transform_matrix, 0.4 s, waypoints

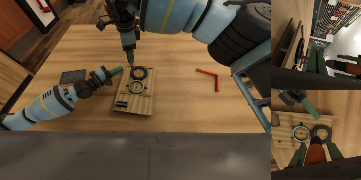R 552 28 188, 4 -7 -100, 98 18 2, 52. L 561 86 93, 62 -78 0, 0 0 100, 2. Base. Camera 201 1 475, 51 1 -86, 1 -100 0
right matrix: -0.173 0.984 0.035 0.552 0.982 0.175 -0.075 0.028 -0.080 0.022 -0.997 0.188; gripper: 0.052
left matrix: 0.783 0.000 0.622 0.561 0.622 -0.003 -0.783 0.086 0.002 1.000 -0.003 0.093; gripper: 0.002
base: 0.000 0.000 0.000

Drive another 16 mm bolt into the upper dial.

right matrix: -0.173 0.984 0.035 0.551 0.982 0.175 -0.075 0.028 -0.080 0.022 -0.997 0.184
left gripper: 0.000
